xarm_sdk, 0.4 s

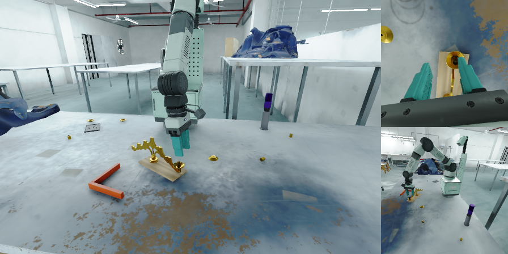R 476 116 99, 2 12 -99, 97 -23 -1, 47. Camera 1032 231 401, -92 -14 -36, -15 99 0
arm.set_servo_cartesian([476.0, 115.9, 98.8, -179.6, -7.1, 76.4])
arm.set_gripper_position(422)

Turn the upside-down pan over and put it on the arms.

arm.set_servo_cartesian([446.6, 139.5, 99.9, -179.5, -17.9, 89.4])
